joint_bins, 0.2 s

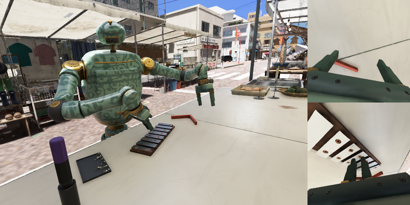R joints 70 25 -69 102 101 -87 -2, 475 12 52, -4 51 -86, -100 -9 -1, 13. L joints 48 67 -29 108 106 -113 -35, 504 412 103, 21 0 -98, 96 -18 20, 105. Torso joints 226. Base. Camera 1112 -370 374, -81 53 -25, 56 83 -5

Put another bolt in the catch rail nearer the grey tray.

148 131 117 128 142 104 144 30 128 128 128 128 128 128 128 242 128 128 128 128
